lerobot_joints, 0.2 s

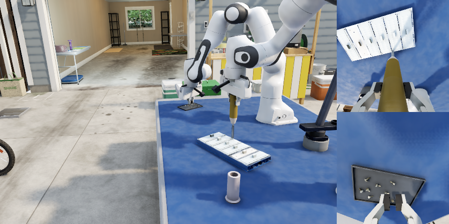R joints -29 25 -5 136 7 20 -173, 474 -642 805, 0 1 -100, 73 69 1, 9. L joints 36 7 20 130 -3 44 74, 356 -81 970, -1 0 -100, 27 -96 0, 35. Camera 710 1047 1322, -5 -94 -33, -100 6 -3
{"right_j1.pos": -28.6, "right_j2.pos": 24.9, "right_j3.pos": -4.9, "right_j4.pos": 135.6, "right_j5.pos": 7.4, "right_j6.pos": 19.5, "right_j7.pos": -173.2, "right_grip.pos": 11, "left_j1.pos": 36.3, "left_j2.pos": 7.2, "left_j3.pos": 19.8, "left_j4.pos": 129.5, "left_j5.pos": -3.1, "left_j6.pos": 44.0, "left_j7.pos": 74.0, "left_grip.pos": 43}

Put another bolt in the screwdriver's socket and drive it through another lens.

{"right_j1.pos": -24.8, "right_j2.pos": 24.9, "right_j3.pos": -8.2, "right_j4.pos": 135.8, "right_j5.pos": 10.8, "right_j6.pos": 20.0, "right_j7.pos": -158.3, "right_grip.pos": 12, "left_j1.pos": 36.4, "left_j2.pos": 7.5, "left_j3.pos": 19.7, "left_j4.pos": 130.2, "left_j5.pos": -3.7, "left_j6.pos": 42.7, "left_j7.pos": 74.4, "left_grip.pos": 31}
